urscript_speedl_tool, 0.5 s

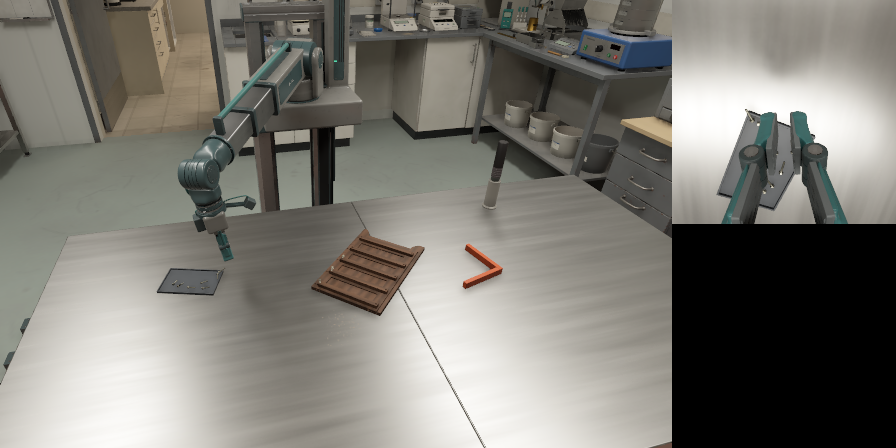R -277 681 906, 14 99 2, 38 -4 -93, 10. Base. Camera 773, 0 55 84, 100 0 0

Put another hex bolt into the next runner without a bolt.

speedl(in_tool([-0.164, 0.005, 0.023, -0.15, 0.67, 0.51]), a=5)
rq_move(227)
set_base([0.000, 0.000, 0.000])
